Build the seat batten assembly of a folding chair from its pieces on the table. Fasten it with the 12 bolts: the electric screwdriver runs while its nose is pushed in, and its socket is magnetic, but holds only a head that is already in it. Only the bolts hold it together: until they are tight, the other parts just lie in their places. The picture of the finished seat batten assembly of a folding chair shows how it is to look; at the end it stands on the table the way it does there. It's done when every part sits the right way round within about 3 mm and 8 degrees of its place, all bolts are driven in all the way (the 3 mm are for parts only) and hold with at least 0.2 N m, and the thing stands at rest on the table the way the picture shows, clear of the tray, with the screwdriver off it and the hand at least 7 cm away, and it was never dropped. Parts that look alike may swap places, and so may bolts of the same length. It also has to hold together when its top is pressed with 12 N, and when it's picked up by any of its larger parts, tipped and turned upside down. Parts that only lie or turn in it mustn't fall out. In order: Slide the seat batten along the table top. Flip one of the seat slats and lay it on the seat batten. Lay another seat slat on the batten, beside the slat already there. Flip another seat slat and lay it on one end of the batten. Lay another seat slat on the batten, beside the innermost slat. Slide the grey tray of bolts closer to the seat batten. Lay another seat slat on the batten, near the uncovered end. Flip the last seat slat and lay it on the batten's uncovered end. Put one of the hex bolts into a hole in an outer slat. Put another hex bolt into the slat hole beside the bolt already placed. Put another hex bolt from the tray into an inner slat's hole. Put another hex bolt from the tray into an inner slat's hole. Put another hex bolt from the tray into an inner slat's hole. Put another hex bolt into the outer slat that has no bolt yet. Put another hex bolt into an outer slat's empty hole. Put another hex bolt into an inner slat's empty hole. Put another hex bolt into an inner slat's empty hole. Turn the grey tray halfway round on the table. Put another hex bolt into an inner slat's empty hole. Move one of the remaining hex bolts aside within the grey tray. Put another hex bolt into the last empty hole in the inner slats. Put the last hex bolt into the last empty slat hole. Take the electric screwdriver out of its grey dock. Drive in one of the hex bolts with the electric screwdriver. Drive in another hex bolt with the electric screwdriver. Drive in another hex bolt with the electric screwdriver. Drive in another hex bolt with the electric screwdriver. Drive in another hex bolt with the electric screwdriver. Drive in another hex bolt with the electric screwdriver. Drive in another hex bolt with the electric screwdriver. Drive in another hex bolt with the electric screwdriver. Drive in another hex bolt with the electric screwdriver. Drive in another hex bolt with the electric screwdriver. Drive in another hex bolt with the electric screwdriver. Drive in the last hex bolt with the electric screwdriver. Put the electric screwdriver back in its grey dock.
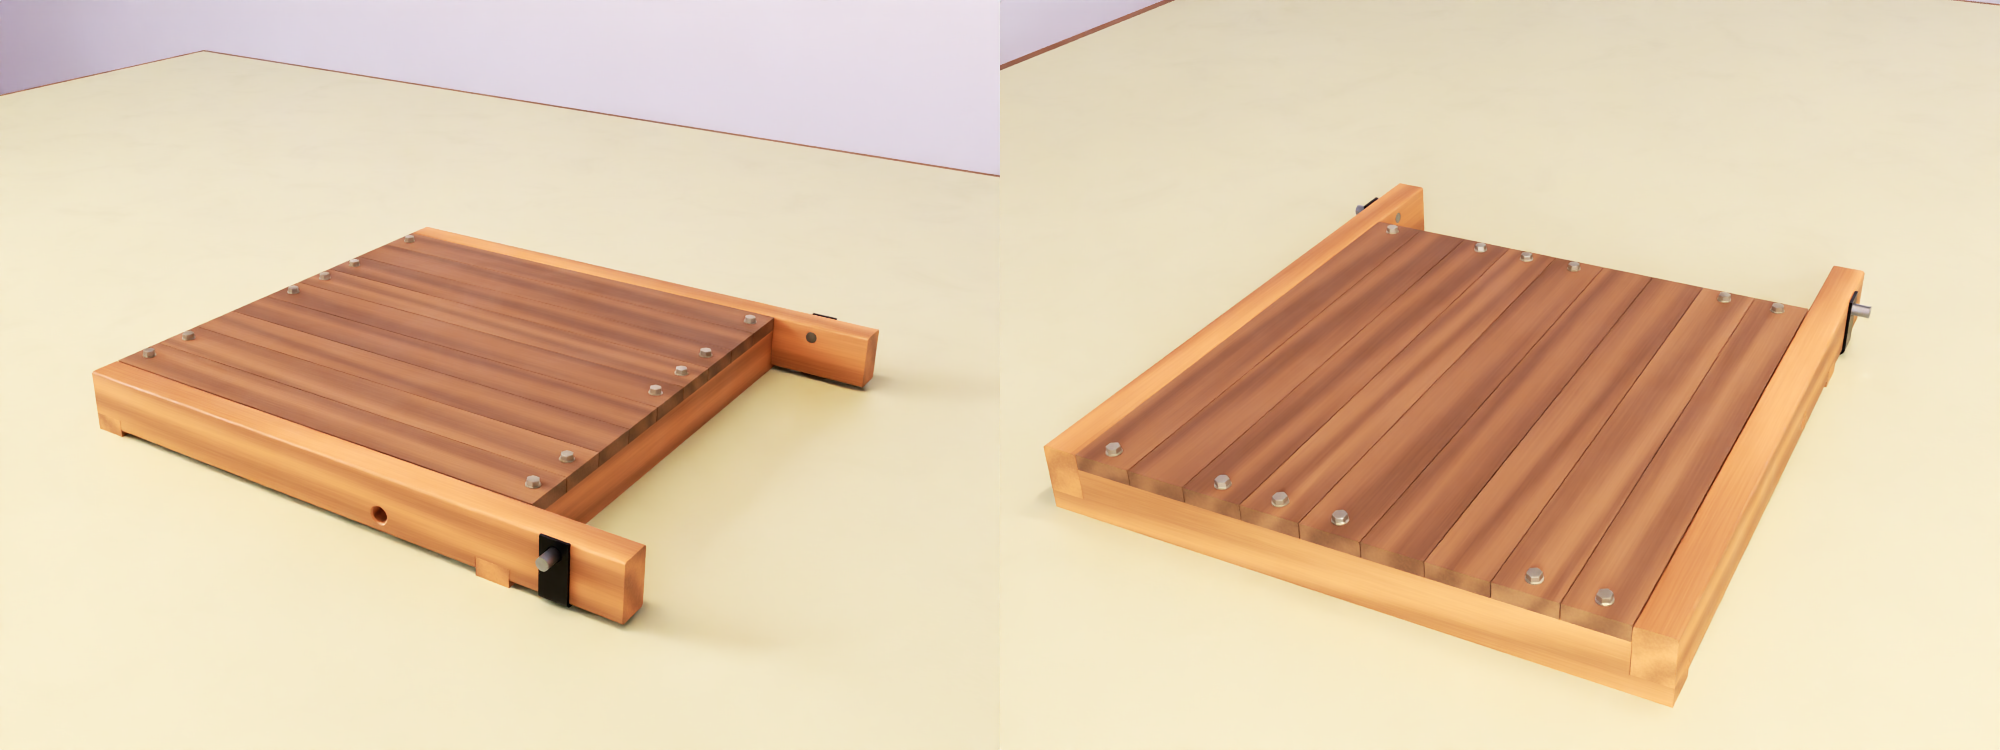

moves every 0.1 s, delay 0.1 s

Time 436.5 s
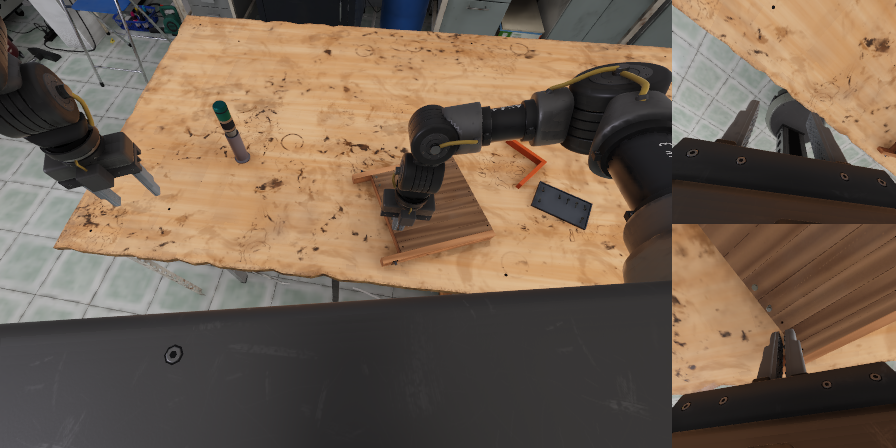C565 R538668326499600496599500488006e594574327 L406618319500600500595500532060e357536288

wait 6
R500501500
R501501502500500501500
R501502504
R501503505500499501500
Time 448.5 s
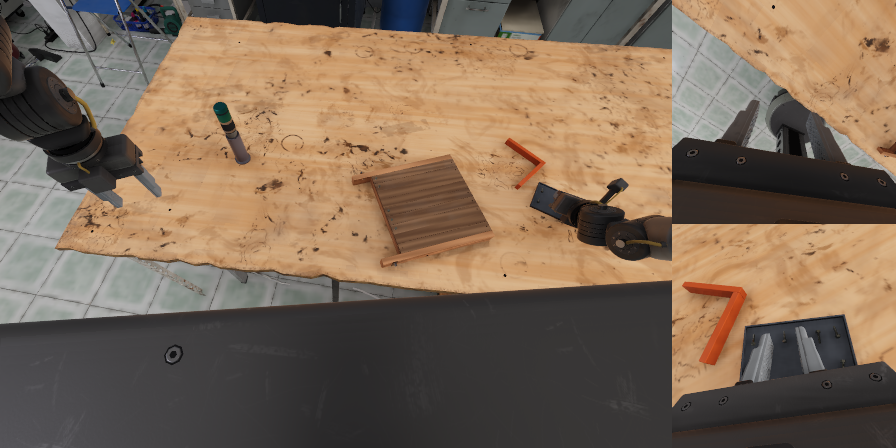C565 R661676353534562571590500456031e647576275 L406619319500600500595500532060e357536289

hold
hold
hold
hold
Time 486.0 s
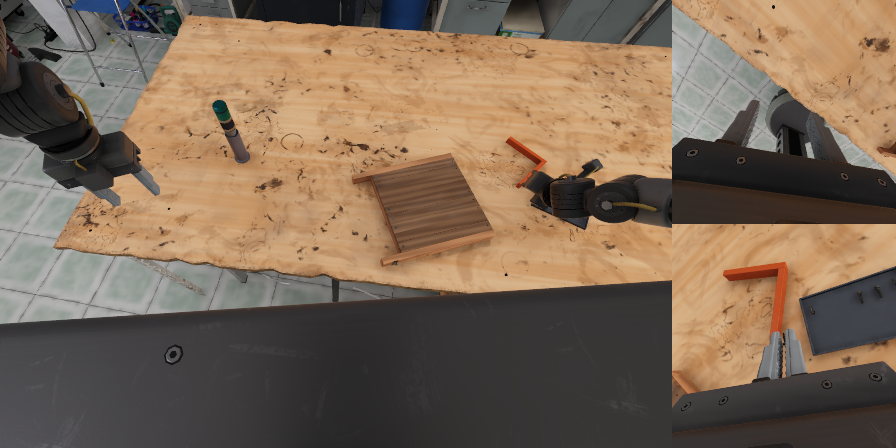C565 R632667360525577559579520442006e646569281 L406618319500600500595500532060e357535289

R453484524489515525500
R453487523489517523500
R457490520489520519500
R460493518488523516500
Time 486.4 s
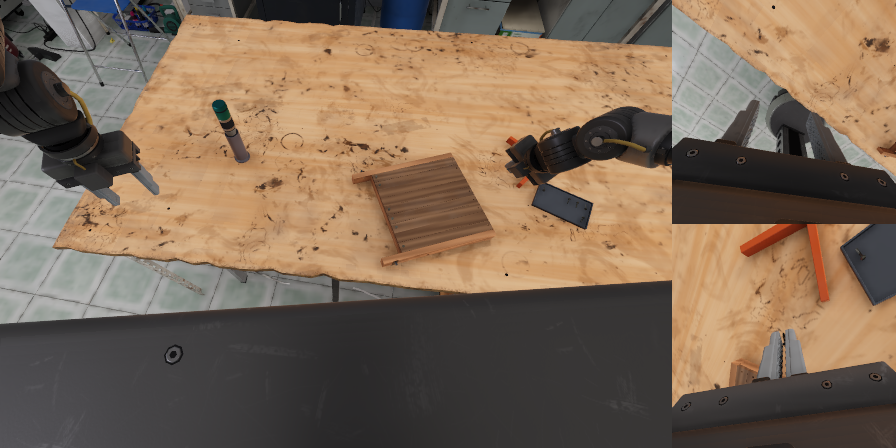C565 R614660370509590543554532422006e639567295 L406617319500600500595500532060e357535288

R463498516487526513500
R464501516486528511500
R464502516485528510500
R465503516486528509500
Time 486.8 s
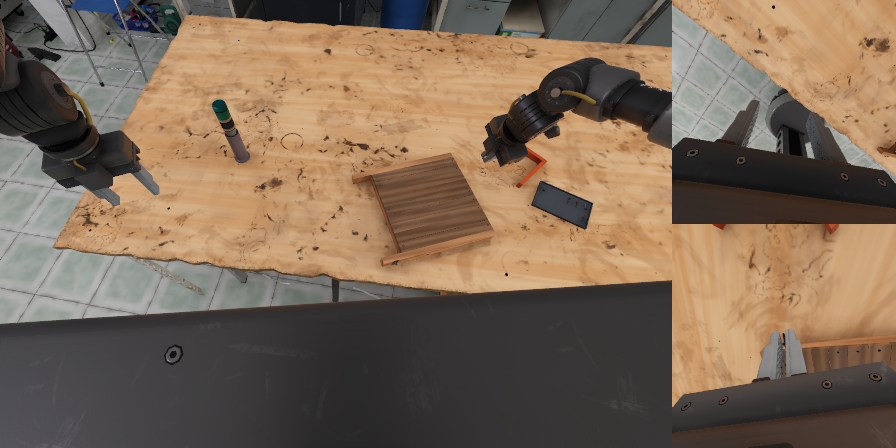C565 R601660376506597525520523405006e627569307 L406617319500600500595500532060e356535288

R466507516487527509500
R470510514488524508500
R476511511490519506500
R483510508493514504500
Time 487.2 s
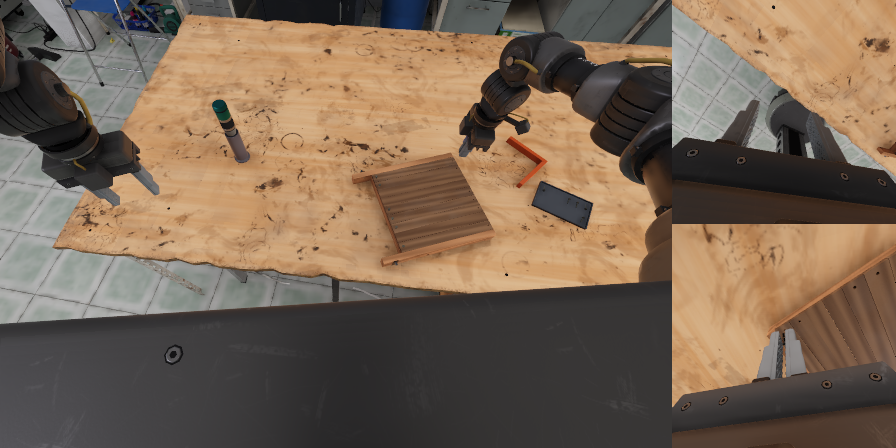C565 R586664382498600504479503402006e600573325 L406617319500600500595500532060e357535288

R491508505497508502500
R497506502499504501500
hold
hold
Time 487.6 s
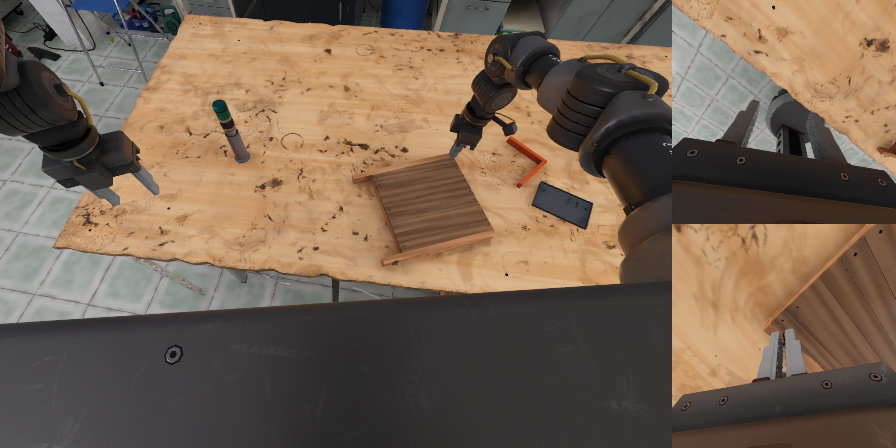C565 R584667384496600501471499404006e591575327 L406617319500600500595500532060e357535288

hold
hold
hold
hold
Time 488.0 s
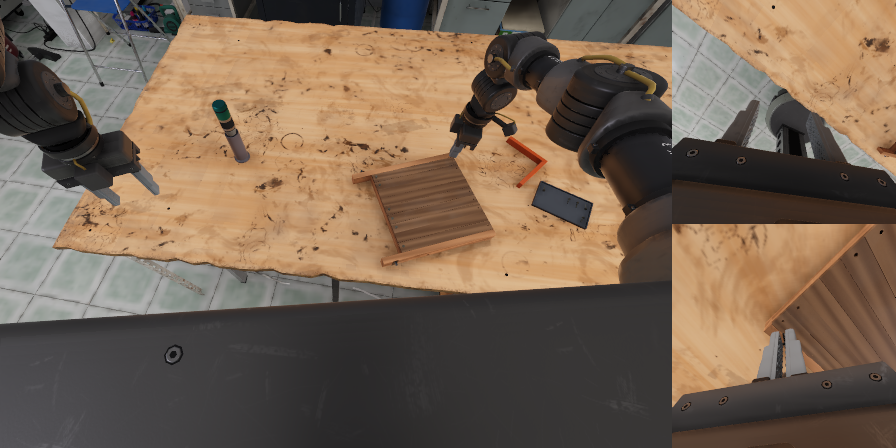C565 R584667384496600501471499404006e592574327 L406617319500600500595500532060e357535288

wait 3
R500500500
R502502500
R504504499
R504504498
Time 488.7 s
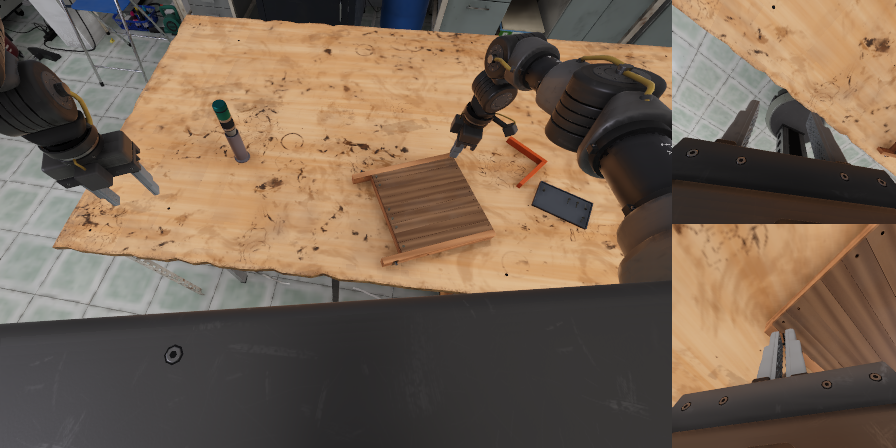C565 R584667384496600501471499404006e591575327 L406617319500600500595500532060e357535288

R504504498
R504503498
R504503498
R503503499
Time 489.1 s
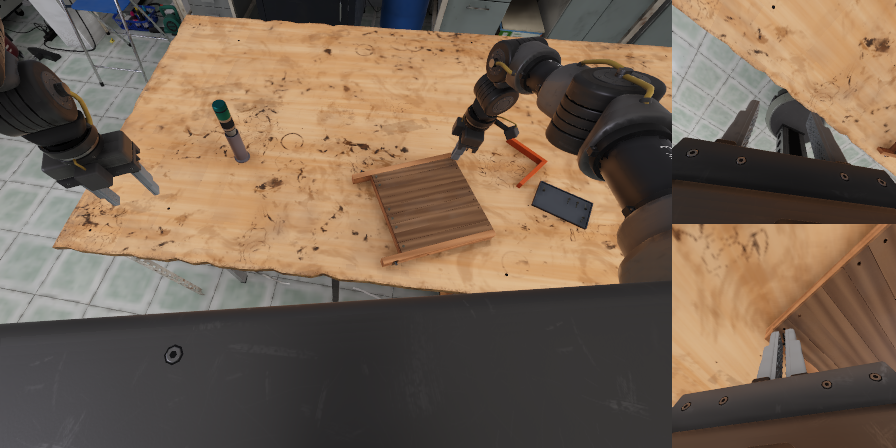C565 R586669383496600501471499404006e592576327 L406617319500600500595500532060e357535288

R503504499
R502504500
R501504500
R500504499
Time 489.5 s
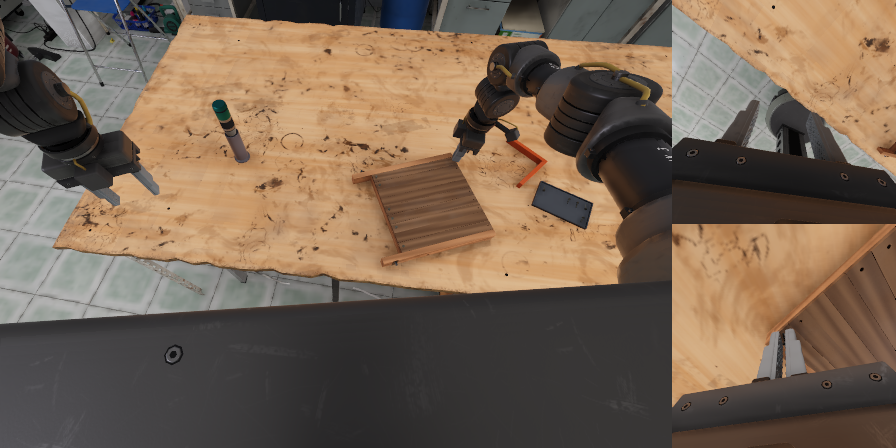C565 R587670383496600501471499404006e591577327 L406617319500600500595500532060e356535288

R500504499
R500500499
hold
hold
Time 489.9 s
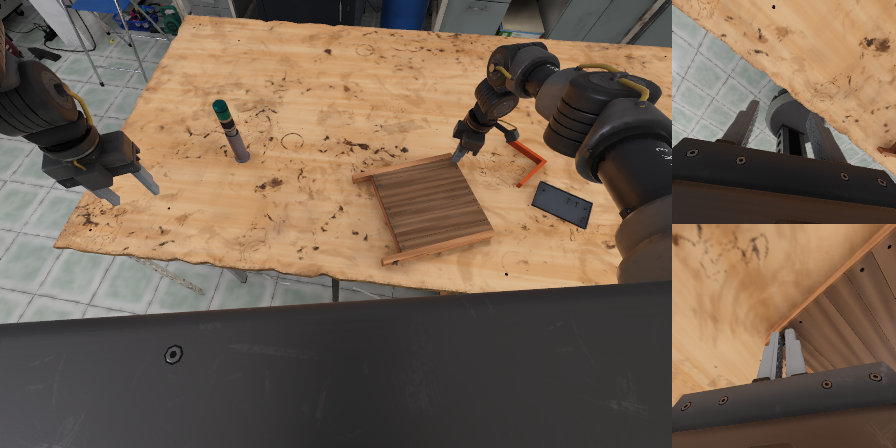C565 R587670382496600501471499404006e592577327 L406617319500600500595500532060e357535288

hold
hold
hold
hold
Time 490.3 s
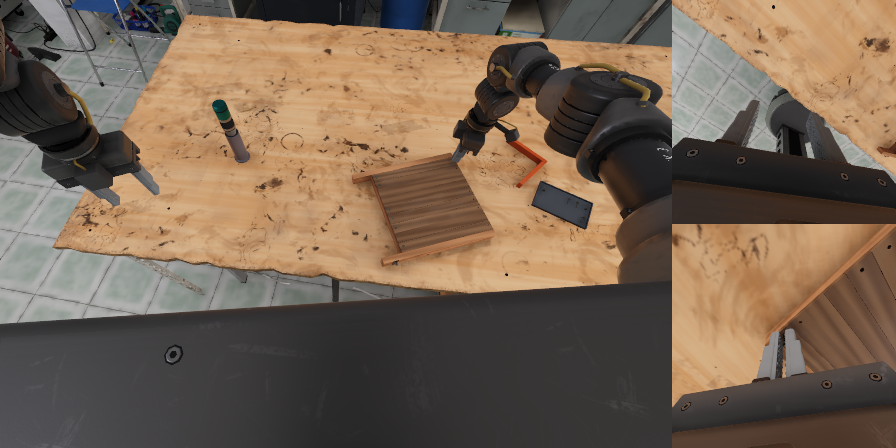C565 R587670383496600501471500404006e592577327 L406617319500600500595500532060e357535288

hold
hold
R499501500
R499502499
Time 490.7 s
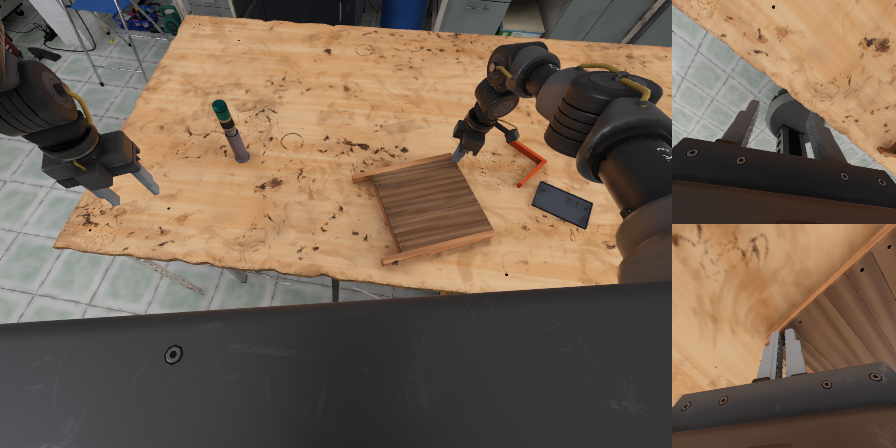C565 R587670382496600501471499404006e592577327 L406617319500600500595500532060e357535288

R498502499
R497502500500500500500
hold
R497502501
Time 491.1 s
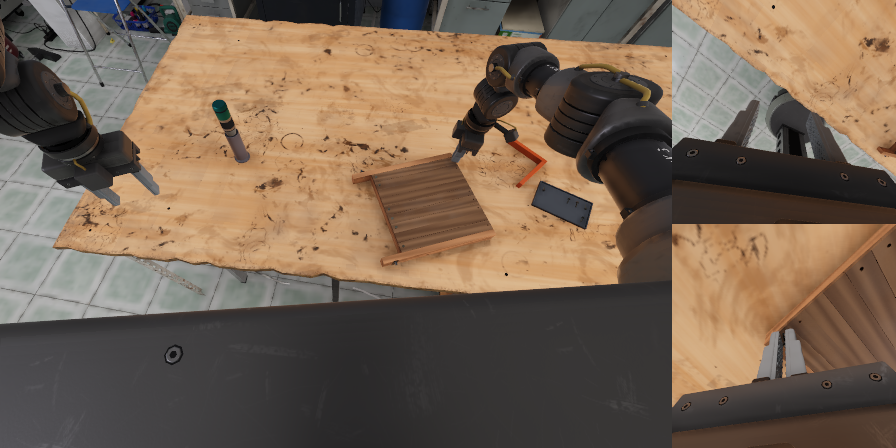C565 R586671383496600501471500404006e592577327 L406617319500600500595500532060e356535288

R498501501501500503500
R499500501502500507500
R499501500504500512500
R500502500505500516500
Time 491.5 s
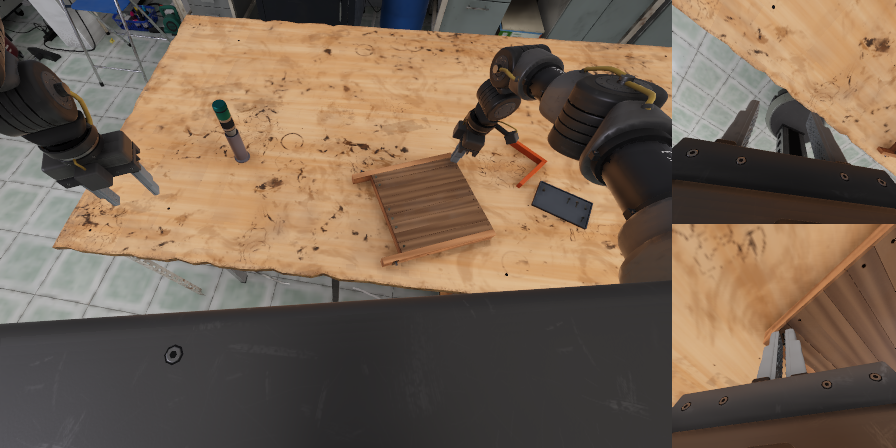C565 R586671383490599503471500404006e594577326 L406617319500600500595500532060e357535288

R501502499505500519500
R501502499505500519500
R501501500504500512500
R500500500502500505500
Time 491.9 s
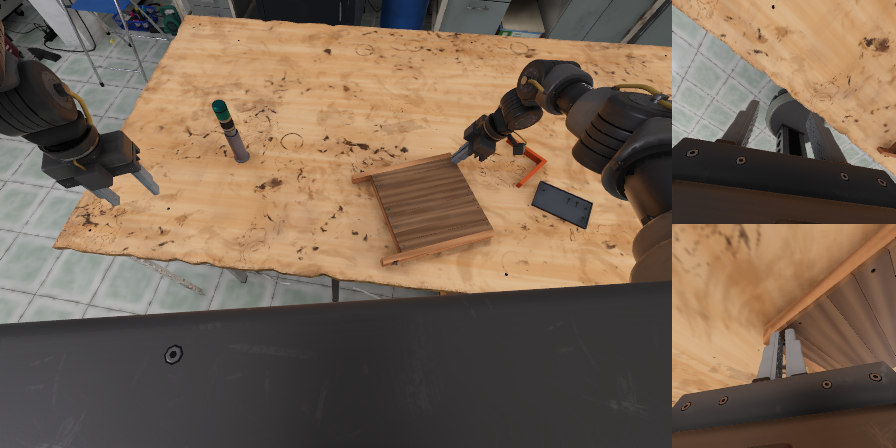C565 R586672382464593510471500404006e605581319 L406617319500600500595500532060e356535288

R500499500
hold
hold
hold
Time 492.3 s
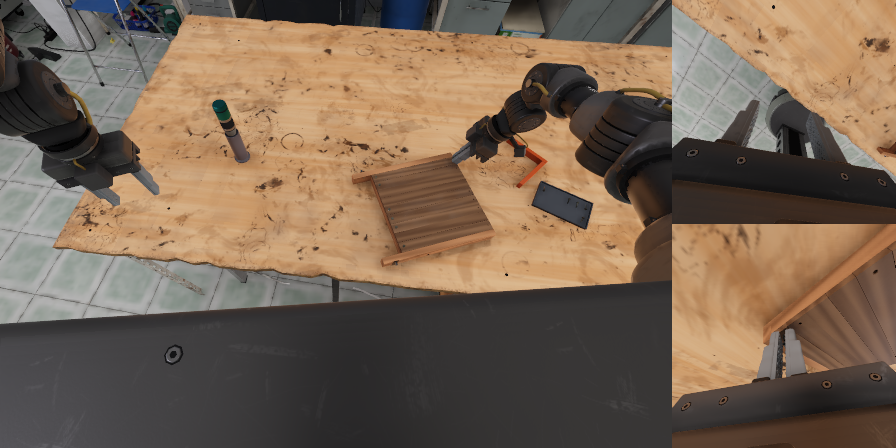C565 R587672382464593511471500404006e605581319 L406617319500600500595500532060e357535288

R500501500
R500503499
R500503499
hold
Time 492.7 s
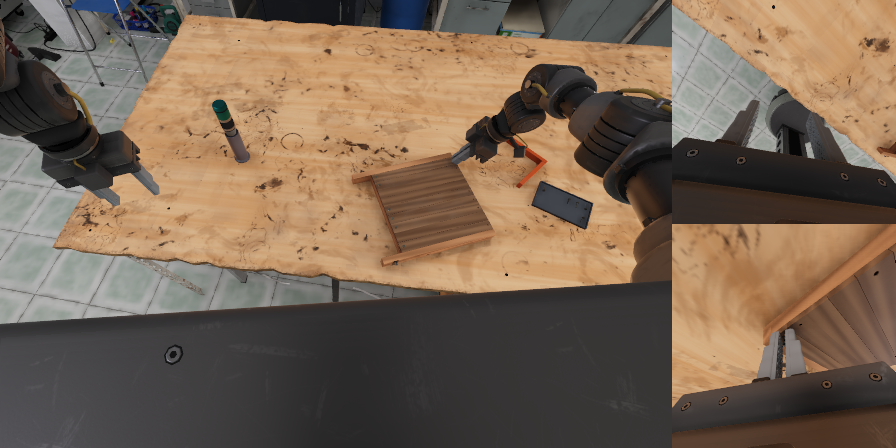C565 R587672382464593511471500404006e605581319 L406617319500600500595500532060e356535288

hold
R500500500500500500514
R500500500500500500507
hold
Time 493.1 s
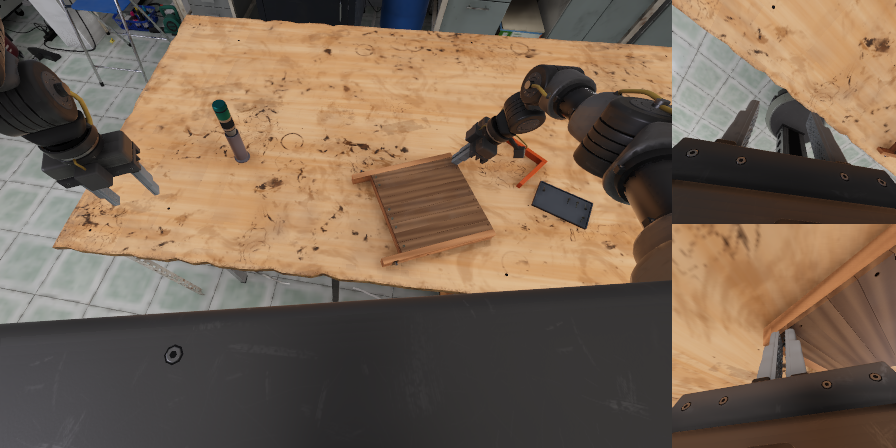C565 R587672382464593511471500404019e605581319 L406617319500600500595500532060e357535288

hold
hold
hold
hold
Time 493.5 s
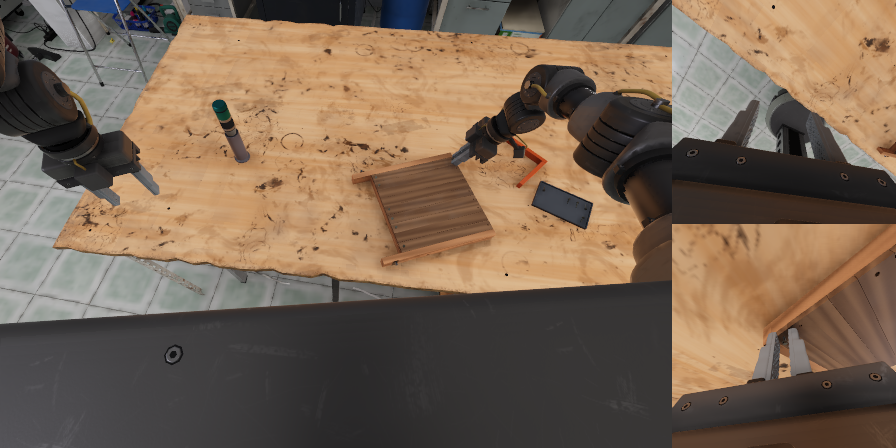C565 R587672382464593511471500404013e605581319 L406617319500600500595500532060e357535288

hold
hold
hold
hold
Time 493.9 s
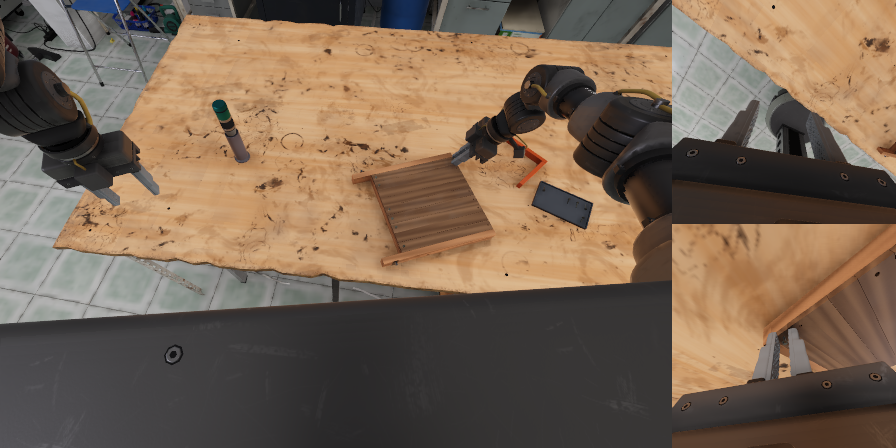C565 R587672382464593511471500404013e605581319 L406617319500600500595500532060e357535288

hold
hold
hold
hold
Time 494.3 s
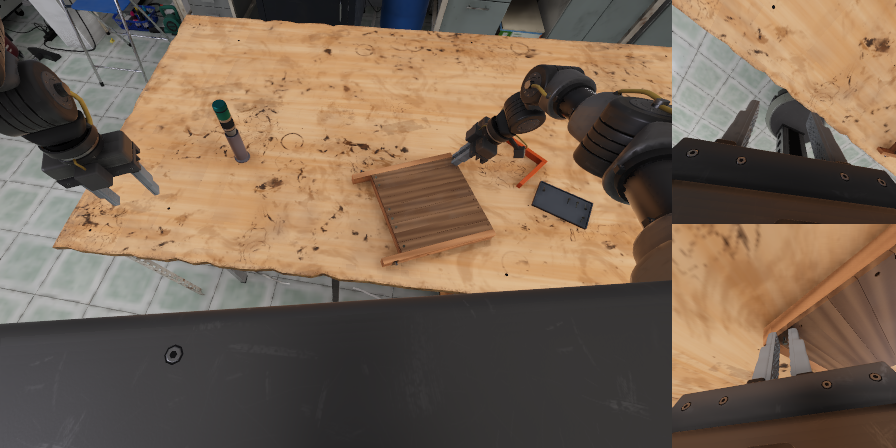C565 R587672382464593511471500404013e605581319 L406617319500600500595500532060e357535288

hold
hold
hold
hold
